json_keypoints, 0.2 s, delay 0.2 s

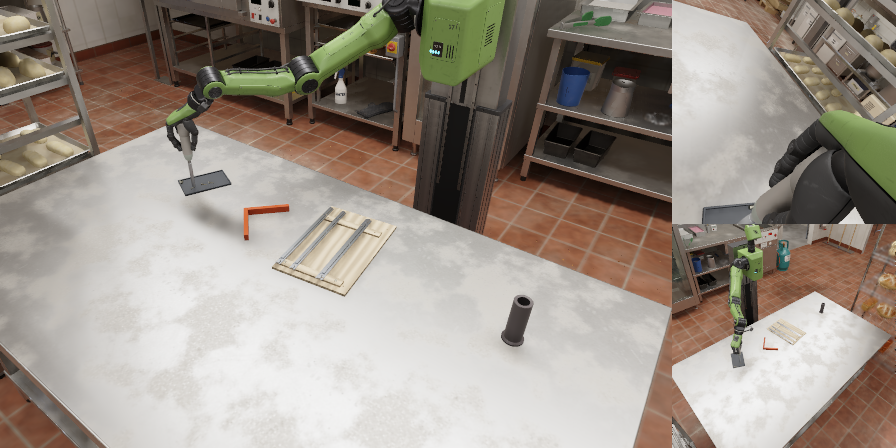R 610 -572 149, -1 -3 -100, 50 -86 2, 21, tips 15 21 124, 23 57 125, 6 57 125, -11 43 56. Base. Camera 1425 582 845, -65 -47 -59, -59 81 0
{"arm": {"points": [610.7, -568.7, 269.4, 599.3, -554.2, 149.0, 620.0, -589.9, 149.8], "thumb": [14.8, 20.6, 124.0], "index": [23.5, 56.5, 124.7], "middle": [5.8, 57.4, 124.8], "ring": [-10.7, 43.1, 56.0]}, "base": [0.0, 0.0, 0.000]}

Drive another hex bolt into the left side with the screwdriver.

{"arm": {"points": [630.6, -558.5, 269.1, 622.1, -550.9, 149.0, 637.1, -572.5, 149.4], "thumb": [15.1, 39.9, 119.6], "index": [21.3, 47.8, 120.9], "middle": [6.0, 49.0, 120.0], "ring": [-10.3, 43.2, 55.8]}}
